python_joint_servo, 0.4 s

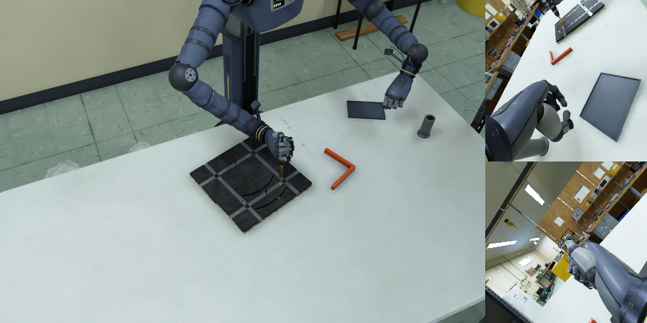R joints 51 61 -105 97 110 74 48, 563 -303 208, 78 60 14, 57 -79 20, 0, tips 54 100 78, 22 35 62, 6 31 59, -11 27 53, -27 39 71. L joints 37 33 -37 77 -104 73 121, 555 187 73, 0 0 -100, -22 97 0, 1, tips 18 -35 106, 18 -59 108, 6 -44 74, -10 -40 66, -21 -39 59. Torso joints 739. Base. Camera 1246 -1119 1369, -49 41 -77, 64 77 0
right.servo_j([0.894, 1.059, -1.825, 1.701, 1.924, 1.291, 0.844])
right.gripper.move(0.000)
right.move_thumb(0.054, 0.100, 0.078)
right.move_index(0.022, 0.035, 0.062)
right.move_middle(0.006, 0.031, 0.059)
right.move_ring(-0.011, 0.027, 0.053)
right.move_little(-0.027, 0.039, 0.071)
left.servo_j([0.644, 0.576, -0.647, 1.352, -1.811, 1.275, 2.117])
left.gripper.move(0.001)
left.move_thumb(0.018, -0.035, 0.106)
left.move_index(0.018, -0.059, 0.108)
left.move_middle(0.006, -0.044, 0.074)
left.move_ring(-0.010, -0.040, 0.066)
left.move_little(-0.021, -0.039, 0.059)
torso.move(0.739)
base.move(0.000, 0.000, 0.000)

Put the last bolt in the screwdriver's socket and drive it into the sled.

right.servo_j([0.891, 1.057, -1.825, 1.697, 1.924, 1.290, 0.843])
right.move_index(0.022, 0.036, 0.061)
right.move_middle(0.005, 0.032, 0.059)
right.move_ring(-0.011, 0.028, 0.051)
right.move_little(-0.028, 0.040, 0.069)
left.servo_j([0.643, 0.577, -0.647, 1.352, -1.810, 1.275, 2.116])
left.move_ring(-0.010, -0.040, 0.065)
left.move_little(-0.021, -0.039, 0.060)
